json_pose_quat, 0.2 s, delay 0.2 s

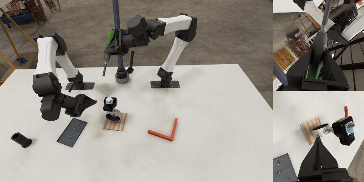R 325 -103 160, -12 69 -72, 28 72 64, 2. L 163 -22 334, -29 -92 -26, 57 -38 73, 30. Camera 752 130 717, -66 -3 -75, 0 100 -3
{"right": {"position": [0.325, -0.103, 0.160], "rotation": [0.108, -0.107, -0.920, -0.360], "gripper": 0.002}, "left": {"position": [0.163, -0.022, 0.334], "rotation": [0.532, 0.775, 0.163, -0.299], "gripper": 0.030}}

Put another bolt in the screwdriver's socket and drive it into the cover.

{"right": {"position": [0.309, -0.085, 0.188], "rotation": [0.170, -0.189, -0.883, -0.395], "gripper": 0.000}, "left": {"position": [0.164, -0.022, 0.334], "rotation": [0.532, 0.776, 0.163, -0.298], "gripper": 0.020}}
